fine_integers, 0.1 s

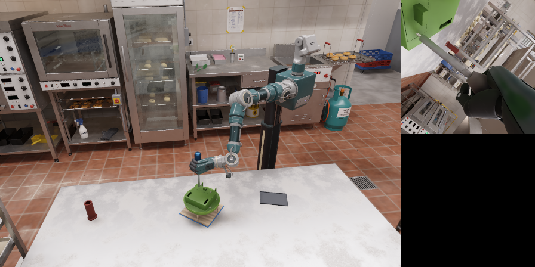R 55 -828 242, -97 -21 -11, 23 -96 -16, 0, tips 35 63 103, 20 36 69, 5 35 69, -9 31 65, -21 30 63. Base. Camera 1004 -1443 1069, -70 51 -50, 60 80 -2
5538,-82787,24178,22768,4319,-20667,0,3524,6309,10281,1975,3614,6937,512,3474,6933,-891,3095,6481,-2148,2994,6291,0,0,0

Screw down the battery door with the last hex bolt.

5428,-82587,24260,22814,4274,-20599,0,3420,6532,10156,2062,4531,5458,533,4677,5937,-1030,4396,5392,-2138,3969,4854,10,0,2
